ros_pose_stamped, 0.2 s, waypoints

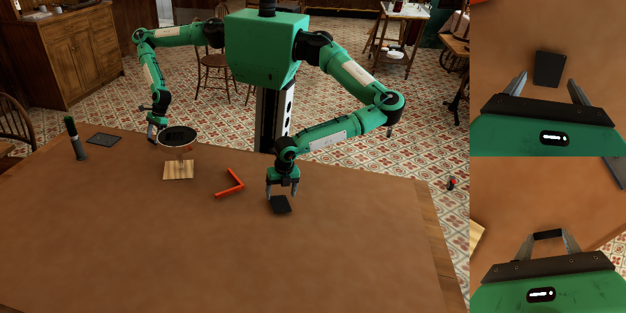R 445 -404 42, 40 -11 -91, -25 -97 0, 59. L 538 309 62, 0 0 -100, -61 79 0, 86. Base. Camera 1378 573 864, -71 -39 -59, -48 88 0
right_pose: {position: {x: 0.4452, y: -0.4045, z: 0.0417}, orientation: {x: 0.969, y: -0.123, z: 0.211, w: 0.029}}
right_gripper: {position: 0.0590}
left_pose: {position: {x: 0.5380, y: 0.3091, z: 0.0616}, orientation: {x: -0.322, y: 0.947, z: 0.001, w: 0.003}}
left_gripper: {position: 0.0860}
base: {forward: 0.0000, left: 0.0000, turn_left: 0.000}

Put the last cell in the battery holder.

right_pose: {position: {x: 0.4448, y: -0.4041, z: 0.0523}, orientation: {x: 0.969, y: -0.123, z: 0.211, w: 0.029}}
right_gripper: {position: 0.0493}
left_pose: {position: {x: 0.5379, y: 0.3088, z: 0.0615}, orientation: {x: -0.322, y: 0.947, z: 0.001, w: 0.003}}
base: {forward: 0.0001, left: 0.0003, turn_left: 0.000}
